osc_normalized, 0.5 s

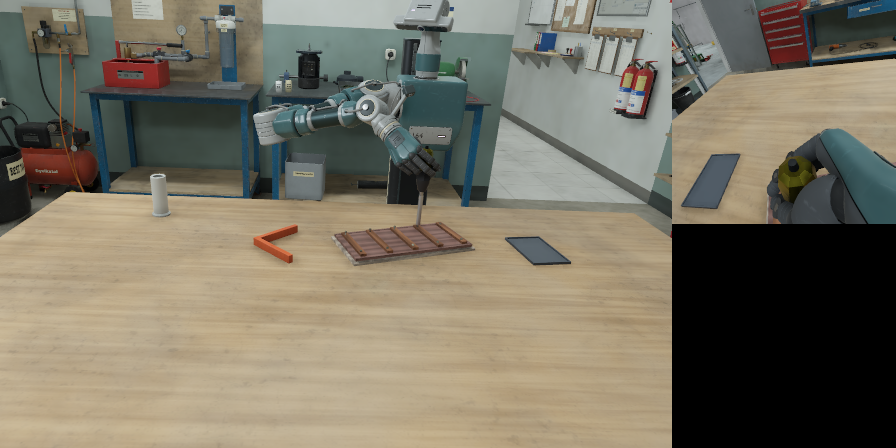R 464 -36 176, -2 75 -66, 100 -1 -4, 0, tips 15 40 122, 24 48 123, 6 50 124, -10 44 55, -22 42 51. Base. Camera 1684 -306 527, -92 2 -38, 1 100 4

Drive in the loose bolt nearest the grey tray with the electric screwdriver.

[0.002, 0.000, -0.001, 0.005, 0.008, 0.001, 1.00, 0.000, 0.000, 0.000, 0.000, 0.000, 0.000, 0.000, 0.000, 0.000, 0.000, 0.000, 0.000, 0.000, 0.000, 0.000, 0.000, 0.000, 0.000]
